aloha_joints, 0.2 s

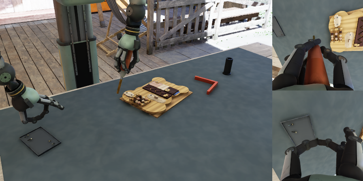R joints 47 57 -62 74 -74 3 -1, 491 -365 86, -6 37 -93, -16 91 37, 0, tips 0 -8 128, 23 78 145, 0 6 130, -23 78 145. L joints 89 22 -104 99 -63 -1 77, 499 3 210, 1 -23 -97, 0 97 -23, 27, tips 0 15 144, 23 0 146, 0 -30 147, -23 -1 146. Torso joints 841. Base. Camera 1332 -454 644, -74 45 -50, 52 85 0
[1.553, 0.380, -1.809, 1.730, -1.106, -0.019, 1.340, 0.21, 0.000, 0.015, 0.144, 0.023, 0.000, 0.146, 0.000, -0.030, 0.147, -0.023, -0.001, 0.146, 0.818, 0.991, -1.077, 1.291, -1.292, 0.061, -0.018, 0.00, 0.000, -0.008, 0.128, 0.023, 0.078, 0.145, 0.000, 0.006, 0.130, -0.023, 0.078, 0.145, 0.841, 0.000, 0.000, 0.000]

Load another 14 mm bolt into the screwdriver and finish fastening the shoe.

[1.502, 0.330, -1.769, 1.669, -1.023, -0.021, 1.321, 0.10, 0.000, -0.002, 0.136, 0.023, -0.001, 0.146, 0.000, -0.002, 0.137, -0.023, -0.001, 0.146, 0.826, 0.981, -1.092, 1.223, -1.273, 0.161, 0.247, 0.00, 0.000, -0.004, 0.126, 0.023, 0.077, 0.145, 0.000, 0.002, 0.129, -0.023, 0.078, 0.145, 0.842, 0.000, 0.000, 0.000]
